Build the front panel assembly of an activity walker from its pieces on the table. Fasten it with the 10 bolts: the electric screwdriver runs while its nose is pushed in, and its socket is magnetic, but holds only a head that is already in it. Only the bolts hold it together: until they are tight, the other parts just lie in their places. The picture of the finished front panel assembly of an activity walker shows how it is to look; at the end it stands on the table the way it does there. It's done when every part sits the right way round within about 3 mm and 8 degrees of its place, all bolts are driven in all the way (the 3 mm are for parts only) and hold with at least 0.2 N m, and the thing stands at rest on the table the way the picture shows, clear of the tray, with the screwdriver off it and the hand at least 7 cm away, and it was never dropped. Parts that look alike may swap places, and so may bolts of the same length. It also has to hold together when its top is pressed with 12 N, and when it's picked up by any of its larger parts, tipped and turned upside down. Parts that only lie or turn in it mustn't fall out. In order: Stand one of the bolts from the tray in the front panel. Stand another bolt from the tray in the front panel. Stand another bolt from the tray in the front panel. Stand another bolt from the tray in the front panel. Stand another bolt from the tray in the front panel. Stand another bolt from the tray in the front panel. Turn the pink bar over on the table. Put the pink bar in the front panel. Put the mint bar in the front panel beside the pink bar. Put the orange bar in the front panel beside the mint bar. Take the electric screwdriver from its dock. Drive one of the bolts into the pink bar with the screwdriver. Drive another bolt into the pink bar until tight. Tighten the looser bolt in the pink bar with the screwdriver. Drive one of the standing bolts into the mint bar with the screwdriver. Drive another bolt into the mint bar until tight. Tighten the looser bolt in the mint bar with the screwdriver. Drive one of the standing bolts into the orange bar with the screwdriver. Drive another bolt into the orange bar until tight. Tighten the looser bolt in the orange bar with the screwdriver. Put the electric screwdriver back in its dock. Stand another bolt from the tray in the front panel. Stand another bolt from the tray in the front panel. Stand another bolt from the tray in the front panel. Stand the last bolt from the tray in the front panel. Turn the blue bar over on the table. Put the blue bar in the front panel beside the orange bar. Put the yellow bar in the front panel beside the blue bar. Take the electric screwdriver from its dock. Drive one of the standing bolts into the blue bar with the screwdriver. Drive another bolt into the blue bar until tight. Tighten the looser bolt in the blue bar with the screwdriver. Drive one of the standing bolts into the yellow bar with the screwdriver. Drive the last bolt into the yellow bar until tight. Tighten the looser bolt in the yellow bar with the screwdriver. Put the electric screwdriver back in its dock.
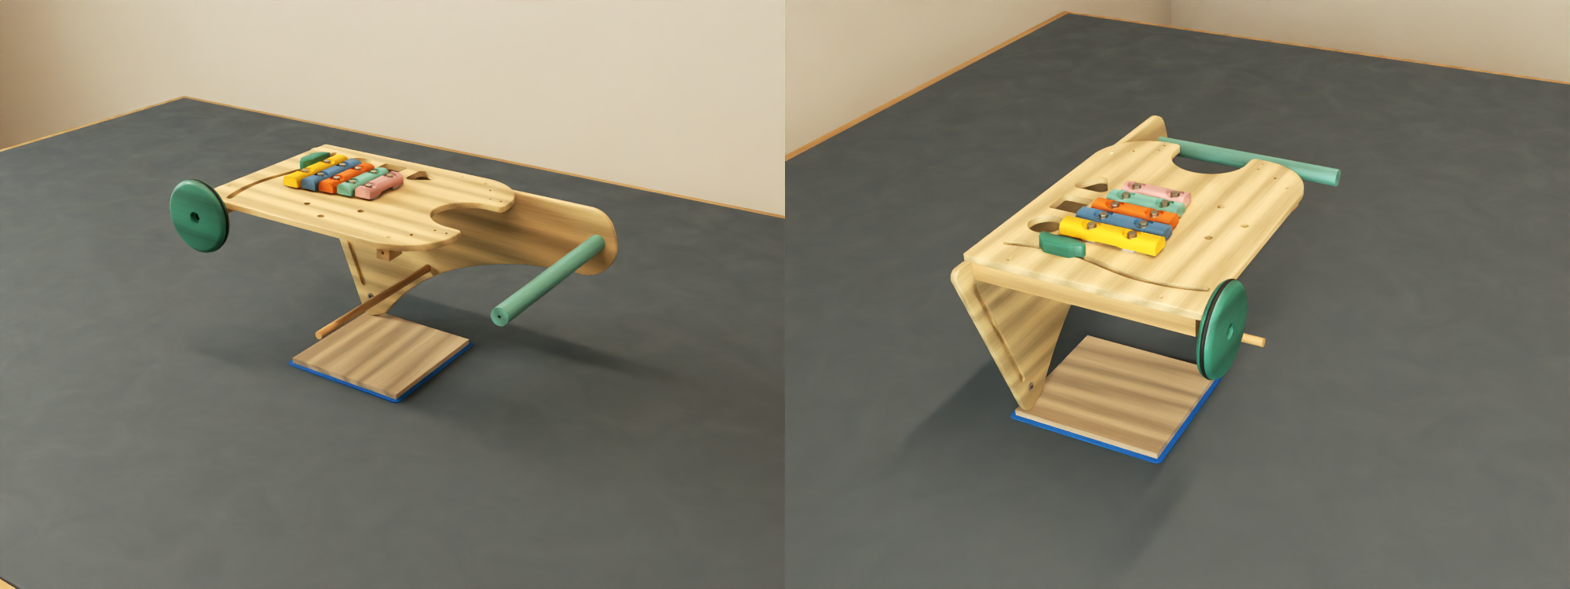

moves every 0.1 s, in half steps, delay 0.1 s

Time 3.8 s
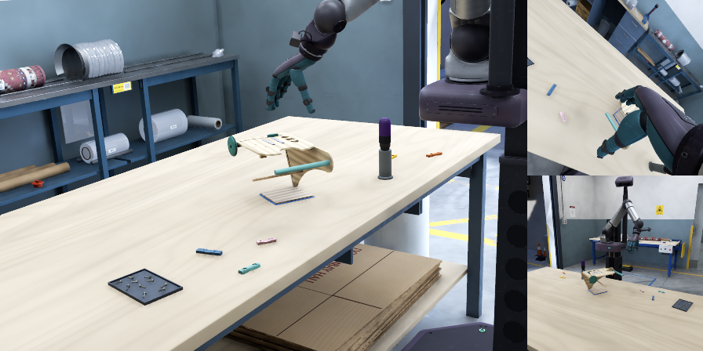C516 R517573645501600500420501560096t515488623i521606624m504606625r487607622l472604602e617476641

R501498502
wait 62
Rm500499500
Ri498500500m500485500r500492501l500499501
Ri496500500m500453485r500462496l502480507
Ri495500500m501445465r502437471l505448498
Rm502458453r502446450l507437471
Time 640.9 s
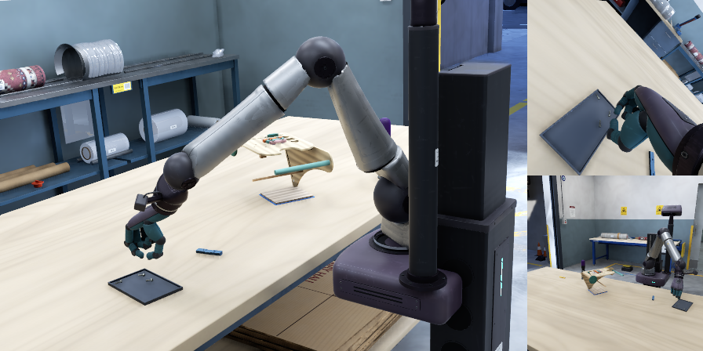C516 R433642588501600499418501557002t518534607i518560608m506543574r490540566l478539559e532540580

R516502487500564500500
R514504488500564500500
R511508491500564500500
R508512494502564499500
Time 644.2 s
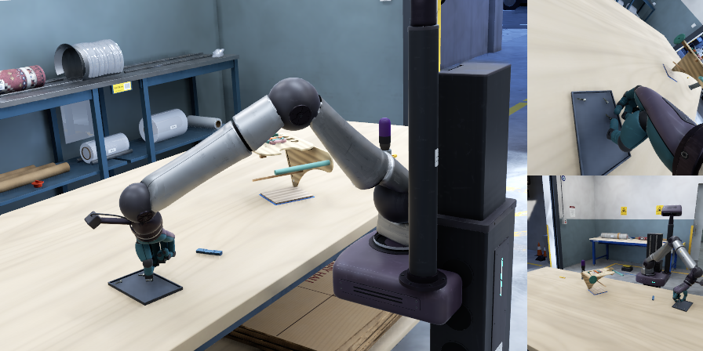C516 R436650585501600500497500600002t518534607i518560608m506543574r490540566l478539559e517556562

R496510501498498501500
R497510502
R497510502500498500500
R498510501
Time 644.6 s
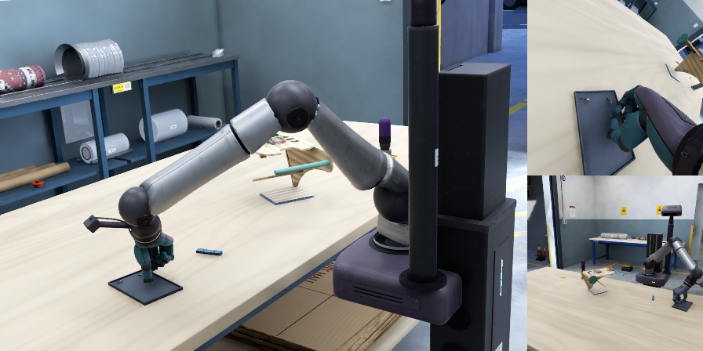C516 R434653585500600499497501600002t518534607i518560608m506543574r490540566l478539559e516557562

R500508500
hold
R503504501
hold
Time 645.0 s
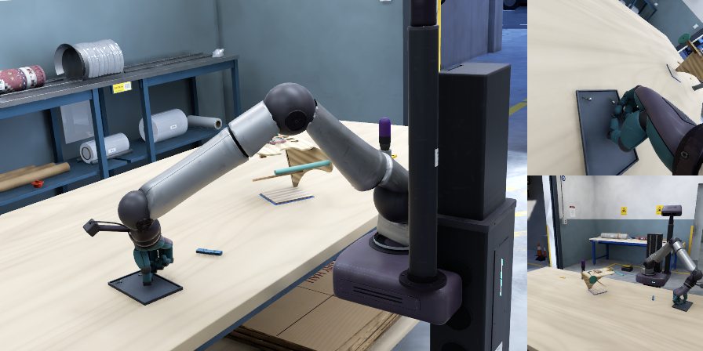C516 R434654585501600500496500600002t518534607i518560608m506543574r490540566l478539559e515558562

R503504501
R501504502
R501506502
R503498501i500501500
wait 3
Ri499501501
hold
Rt500504500i500496501
Ri501495500
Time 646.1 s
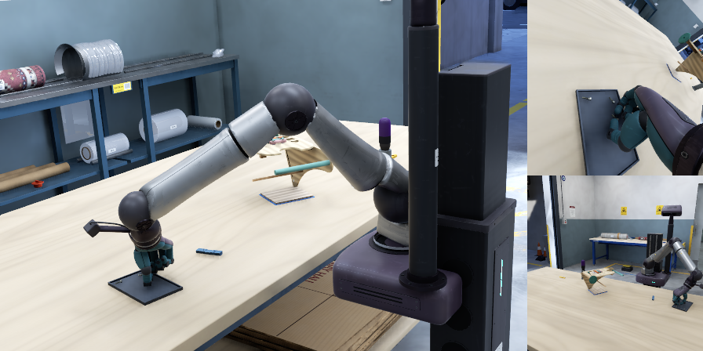C516 R434655585501600500496500600002t517534607i518560608m506543574r490540566l478539559e515559562

R502500499t500504500i501495500
R502502499i501495500
Ri500495500
Rt500502500
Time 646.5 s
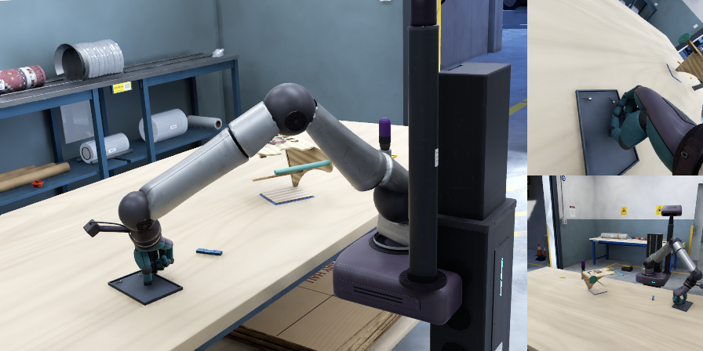C516 R434655585501600500496500600000t518539607i519555608m506543574r490540566l478539559e515559562

Rt500504500
Rt501504497i501496498r500500499
Rt501510493i502491493m500500497r500500497l501500498
Rt502513490i503487490
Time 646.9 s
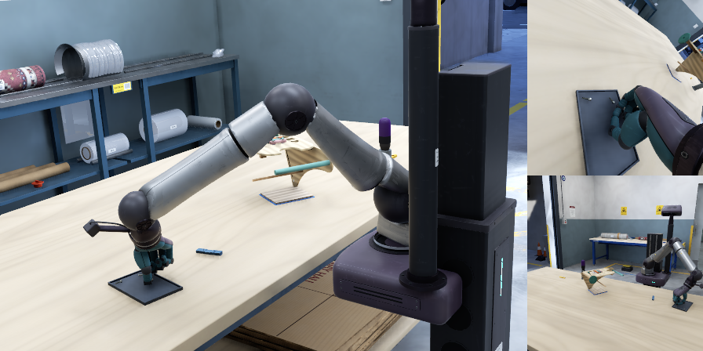C516 R434654585500600500496500600000t518540606i519552608m506543574r490540566l478539559e515559562

Ri503487490m500500497r500500497l501500497
Rt502514491i503485490m500500497r500500497
R503498501t502515491m500500497r500500497l500500498
R503492501t502515490m500500497r500500497l500500498
